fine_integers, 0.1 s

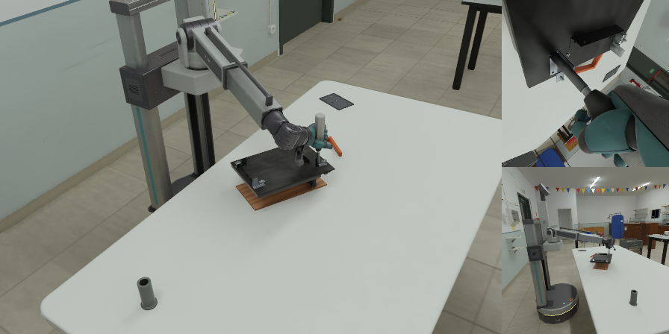R 770 -162 196, 75 64 -18, -65 64 -42, 0, tips 36 65 102, 19 31 74, 5 29 74, -8 26 69, -21 27 69. Base. Camera 1379 -1503 1103, -49 66 -57, 82 56 -4
76952,-16208,19573,-9526,14790,1957,0,3626,6510,10220,1914,3145,7359,549,2875,7382,-835,2562,6950,-2077,2703,6869,0,0,0

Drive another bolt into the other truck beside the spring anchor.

76873,-16285,19328,-9480,14744,1975,0,3371,7164,9818,1921,3036,6245,562,2868,7105,-748,2857,5248,-1738,2722,5171,2,9,0
